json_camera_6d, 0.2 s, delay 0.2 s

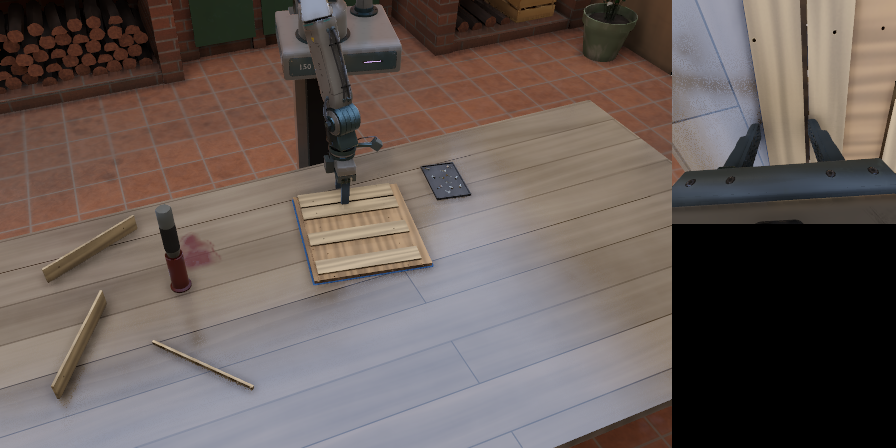R 16 -85 1705, 0 75 66, 21 65 -73, 57. Base. Camera 1097, 0 -75 -66
{"arm": {"position": [0.016, -0.085, 1.705], "rotation": [0.978, -0.138, 0.155, 0.207, 0.648, -0.733], "gripper": 0.057}, "base": [0.000, 0.000, 0.000]}

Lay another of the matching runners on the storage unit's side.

{"arm": {"position": [0.016, -0.089, 1.703], "rotation": [0.978, -0.138, 0.155, 0.208, 0.649, -0.732], "gripper": 0.057}, "base": [0.000, 0.000, 0.000]}
